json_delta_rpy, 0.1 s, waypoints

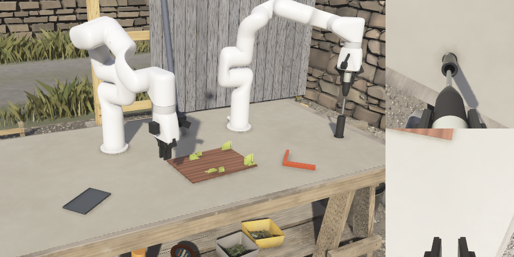R 540 -269 170, 0 0 -100, 97 25 0, 16. L 369 719 289, 0 0 -100, -87 -49 0, 34. Camera 1772 -748 765, -84 40 -36, 43 91 1

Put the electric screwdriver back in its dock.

{"right": {"position": {"x": 0.0, "y": -0.1, "z": 0.0}}, "left": {"position": {"x": 0.0, "y": 0.1, "z": -50.8}, "rotation": {"roll": 0.0, "pitch": 0.0, "yaw": 1.2}, "grip": 0.22}}
